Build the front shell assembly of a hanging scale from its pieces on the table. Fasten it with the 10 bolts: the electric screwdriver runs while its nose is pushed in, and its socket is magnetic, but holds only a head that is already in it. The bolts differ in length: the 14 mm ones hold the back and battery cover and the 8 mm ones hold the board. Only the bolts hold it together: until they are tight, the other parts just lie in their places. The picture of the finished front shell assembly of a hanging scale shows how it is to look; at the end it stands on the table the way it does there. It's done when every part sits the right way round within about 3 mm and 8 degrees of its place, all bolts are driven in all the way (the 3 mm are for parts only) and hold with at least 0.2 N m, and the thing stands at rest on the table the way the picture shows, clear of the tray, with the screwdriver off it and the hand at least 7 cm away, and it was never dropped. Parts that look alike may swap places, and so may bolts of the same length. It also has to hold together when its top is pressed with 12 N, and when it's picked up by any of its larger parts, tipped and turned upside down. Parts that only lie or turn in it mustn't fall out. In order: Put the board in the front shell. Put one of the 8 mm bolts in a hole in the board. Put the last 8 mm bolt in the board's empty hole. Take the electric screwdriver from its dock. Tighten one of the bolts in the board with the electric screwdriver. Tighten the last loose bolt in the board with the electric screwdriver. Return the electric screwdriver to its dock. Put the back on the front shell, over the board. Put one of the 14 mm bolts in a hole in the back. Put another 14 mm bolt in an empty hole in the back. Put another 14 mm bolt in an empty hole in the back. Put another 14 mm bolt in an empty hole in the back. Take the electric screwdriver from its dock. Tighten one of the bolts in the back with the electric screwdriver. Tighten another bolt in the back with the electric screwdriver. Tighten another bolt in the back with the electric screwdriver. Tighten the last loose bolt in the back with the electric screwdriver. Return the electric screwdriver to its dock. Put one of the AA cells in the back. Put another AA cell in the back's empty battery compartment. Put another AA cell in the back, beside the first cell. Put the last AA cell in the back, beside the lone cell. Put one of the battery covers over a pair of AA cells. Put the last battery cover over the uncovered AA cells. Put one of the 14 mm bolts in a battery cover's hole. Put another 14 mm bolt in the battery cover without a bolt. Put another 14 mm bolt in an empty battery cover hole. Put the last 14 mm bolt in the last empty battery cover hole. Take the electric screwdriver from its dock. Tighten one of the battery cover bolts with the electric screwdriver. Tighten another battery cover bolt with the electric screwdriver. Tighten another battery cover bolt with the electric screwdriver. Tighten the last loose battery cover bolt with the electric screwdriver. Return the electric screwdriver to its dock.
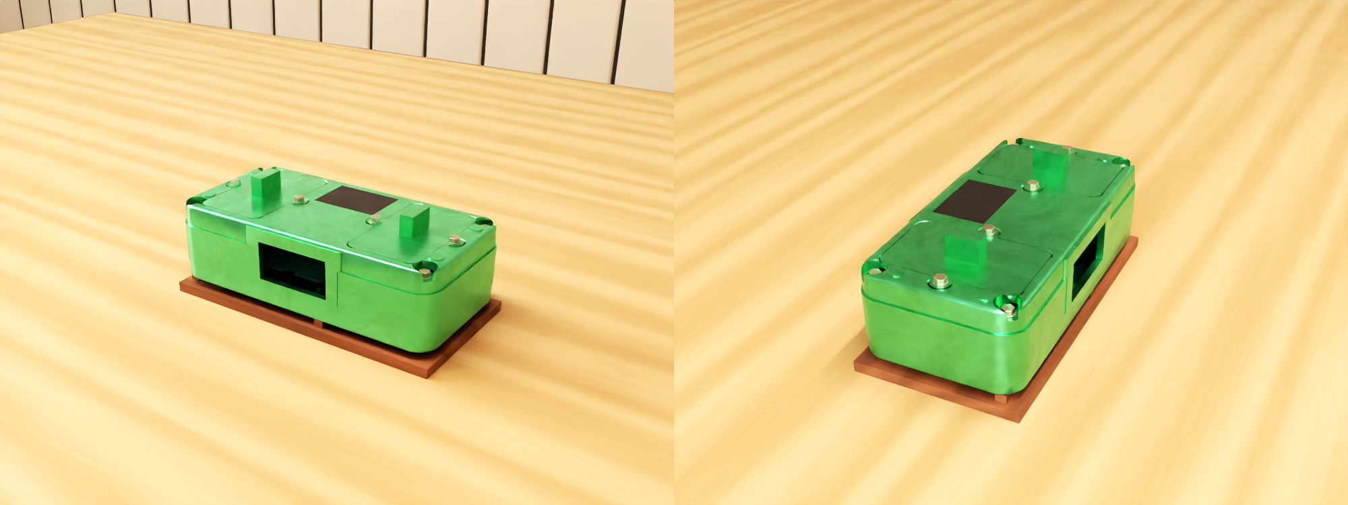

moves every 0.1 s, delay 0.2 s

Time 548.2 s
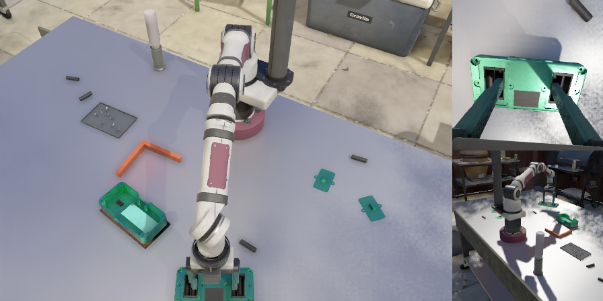C552 R488722336500600499600500496074

R463492536501514500500
R463495536501514501500
R462495536502514501500
R462495536502514500500
R462496536501513500500
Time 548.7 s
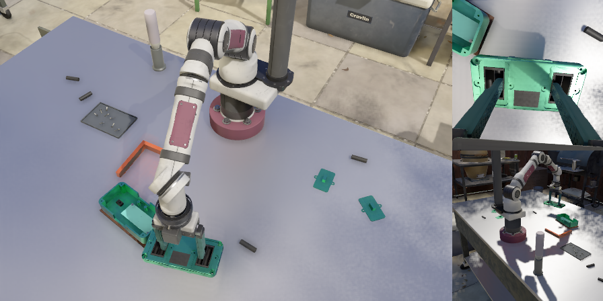C552 R468717355500600499596500471074

R463496536501513500500
R463496536501514500500
R464496534501514501500
R466499533501512501500
R472505527501509501500
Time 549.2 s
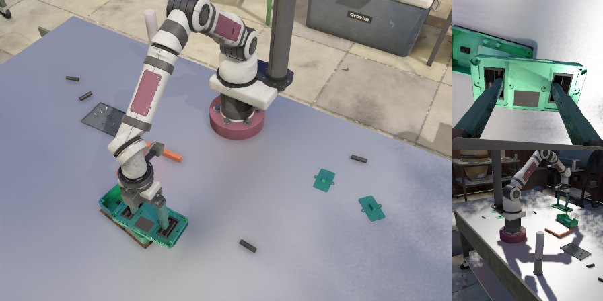C552 R448715374501600499585499448074

R480511519501506500500
R489515511501503500500
R495517505500502500500
R498514501
R499510500
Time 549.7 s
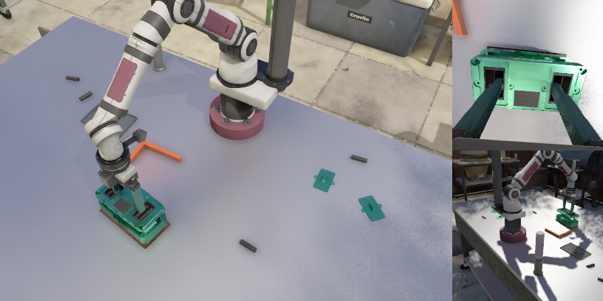C552 R437720384501600500578500438074

hold
R500501501
hold
R500499500
hold
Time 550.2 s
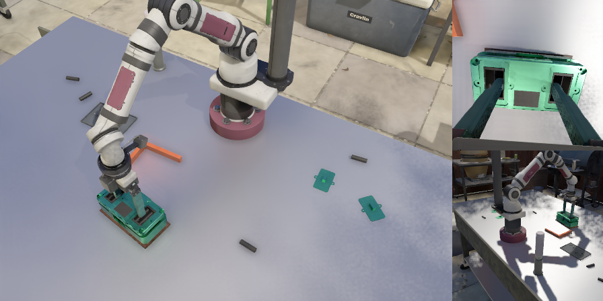C552 R437724385501600500578499437074

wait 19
R500500500
R500502500
R500503500
R500503500
R500503501500500501500
R500503501
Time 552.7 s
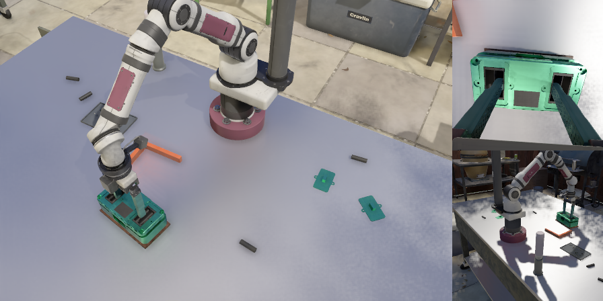C552 R437725385501600500578499437074

R500502500
R500502500
R500502500
hold
hold
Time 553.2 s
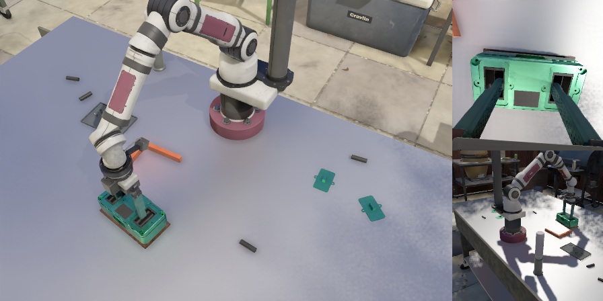C552 R437726385500600500578500437074

hold
hold
hold
hold
hold
hold
hold
hold
hold
R501500500
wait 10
R500501500500500500514
R500501500500500500503
hold
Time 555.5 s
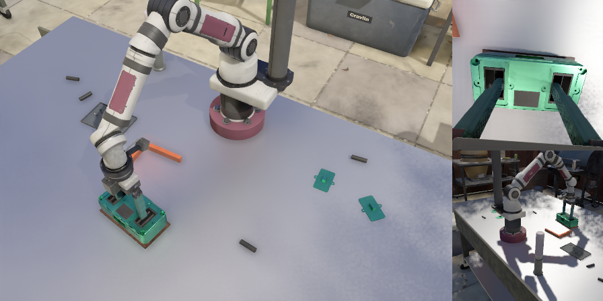C552 R437726385500600500578500437074

hold
hold
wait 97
R500498500
R500494500
R500489501
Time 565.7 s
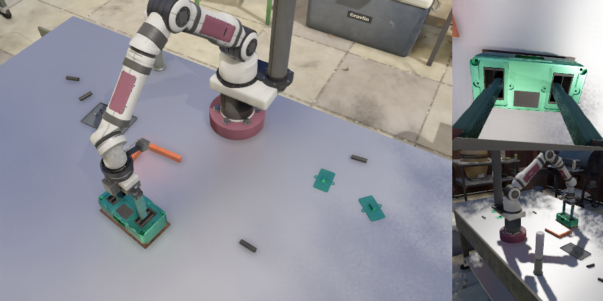C552 R437726385500600500578500437077

R499484502
R495481511500502500500
R490480523500505500493
R484487535501507500500
R480496543501509500500
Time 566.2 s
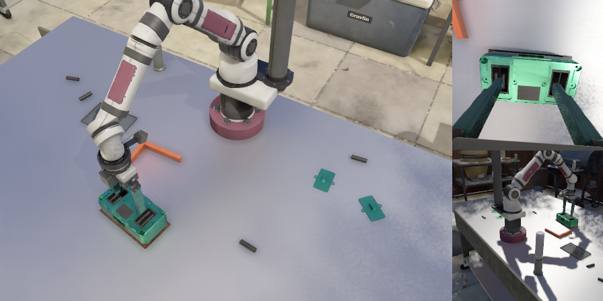C552 R436719388500600499576500435077

R479502547501510500493
R479505548501510500500
R478506548501510500493
R478506547501510500500
R478506547501510500493
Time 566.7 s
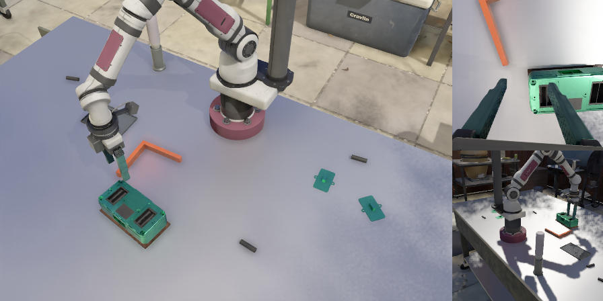C552 R425718412500600499564499423057

R478506548502511500500
R478506548502511500493
R478505548501510501500
R478505548501510501493
R478506547501510500500
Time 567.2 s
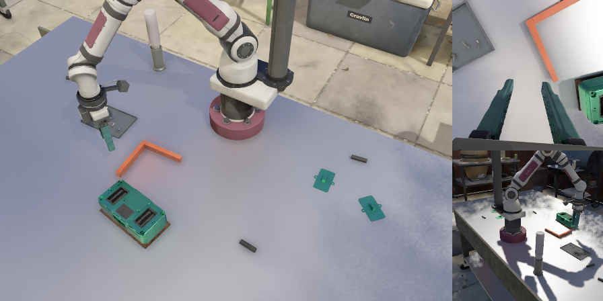C552 R413721437501600499548499412043

R479507543501510500493
R482507538502509501500
R486507531502506501493
R489508524501504501500
R492510517501502500493
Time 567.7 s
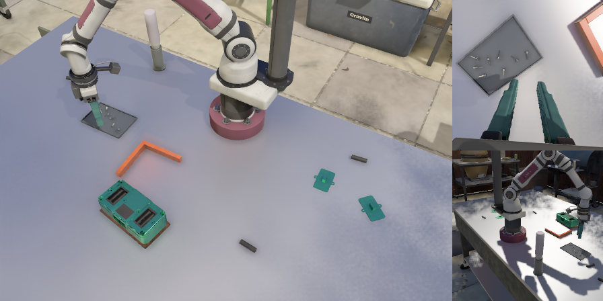C552 R402724460500600499532499405022

R495510511501501500500
R497509506501500501495
R499507502
R500504501
R500501500500501500500
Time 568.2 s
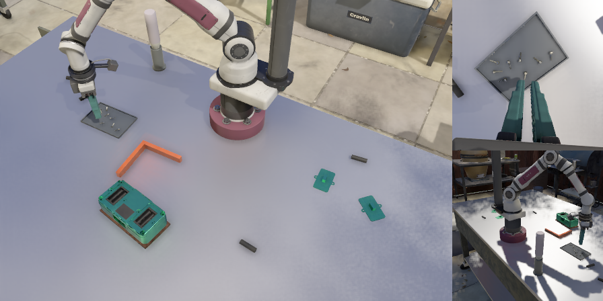C552 R399729466500600500530500405009

hold
hold
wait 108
R501502501
R502505501500502500500
R503508502500504500500
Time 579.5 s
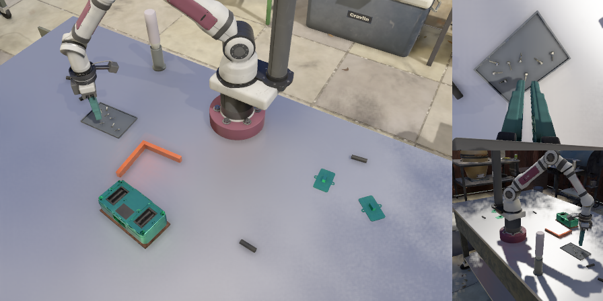C552 R399729467500600500529500404009

R505511503500506500500
R506512503500506500500
R505510502500505500500
R504508502500504500500
R503507501500503500500
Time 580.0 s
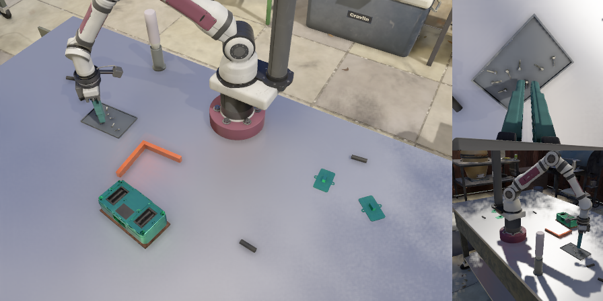C552 R401734468500600500521500402009

R501505500
R500503500
R500502500
R500502500
R500502500
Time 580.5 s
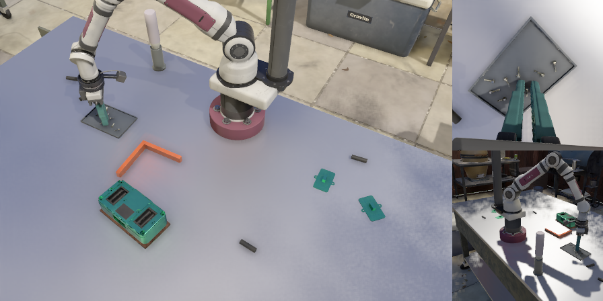C552 R402737468500600500518500402009

R499502500
hold
R500501500
hold
hold
hold
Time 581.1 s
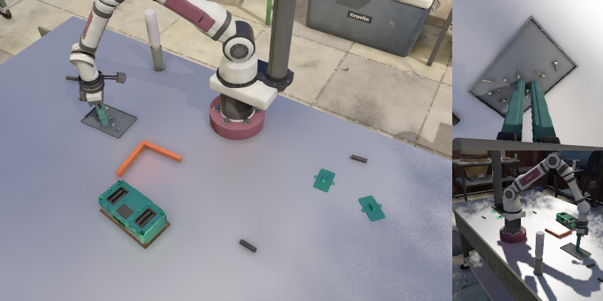C552 R402738468500600500518500402009

hold
hold
hold
hold
hold
R500501500500500500497
hold
R500501500500500500497
hold
hold
hold
hold
R500501500500500500504
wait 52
R500500500
R501497500
R501492500
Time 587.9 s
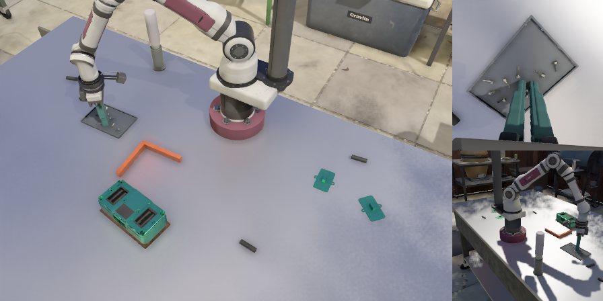C552 R402738468500600500518500402006

R500486499499501500500
R500480498498503498500
R500472494494506496500
R502468487490510493500
R505470477486515490500
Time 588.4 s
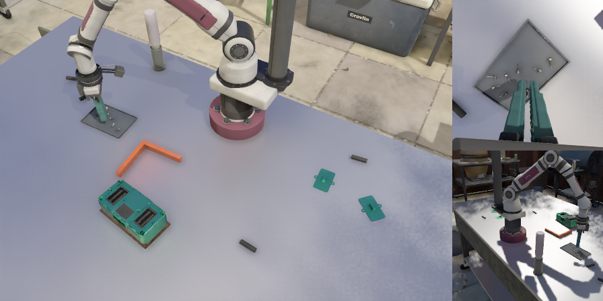C552 R402729467502600496513496401006

R506475468483518488500
R507481462482518486500
R508487459483517484500
R508491457484517483500
R508493457484517483500
